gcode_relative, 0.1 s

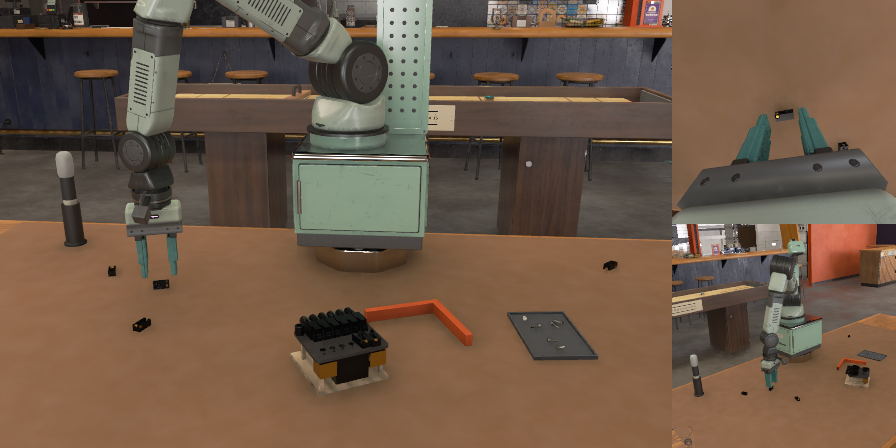R 205 -360 42, 0 0 -100, 33 -94 0, 40. Camera 1282 79 502, -94 -10 -32, -10 99 0

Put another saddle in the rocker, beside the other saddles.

G91 G1 X0.7 Y0.3 Z-6.2
